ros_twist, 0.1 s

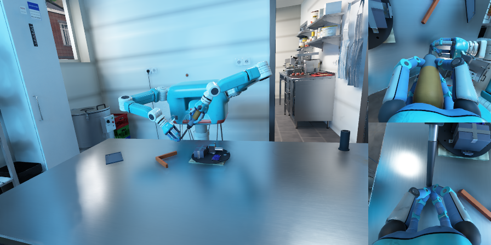R 425 -29 61, 0 66 -75, 75 -50 -44, 0, tips 0 -3 122, 6 0 123, 0 6 123, -8 0 121. L 421 76 182, 4 -59 -81, 71 -55 44, 27, tips 0 22 122, 19 0 122, 0 -18 122, -18 0 122. Base. Camera 1597 447 483, -91 -33 -24, -32 94 -9

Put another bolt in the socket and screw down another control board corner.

right_twist: {linear: {x: 0.000, y: 0.000, z: 0.000}, angular: {x: 0.00, y: 0.00, z: 0.00}}
right_gripper: {position: 0.000}
right_thumb: {thumb_x: 0.000, thumb_y: 0.000, thumb_z: 0.000}
right_index: {index_x: 0.000, index_y: 0.000, index_z: 0.000}
right_middle: {middle_x: 0.000, middle_y: 0.000, middle_z: 0.000}
right_ring: {ring_x: 0.000, ring_y: 0.000, ring_z: 0.000}
left_twist: {linear: {x: 0.000, y: 0.000, z: 0.000}, angular: {x: 0.04, y: 0.80, z: 1.07}}
left_gripper: {position: 0.012}
left_thumb: {thumb_x: 0.000, thumb_y: 0.000, thumb_z: 0.000}
left_index: {index_x: 0.000, index_y: 0.000, index_z: 0.000}
left_middle: {middle_x: 0.000, middle_y: 0.000, middle_z: 0.000}
left_ring: {ring_x: 0.000, ring_y: 0.000, ring_z: 0.000}
cmd_vel: {linear: {x: 0.000, y: 0.000}, angular: {z: 0.00}}
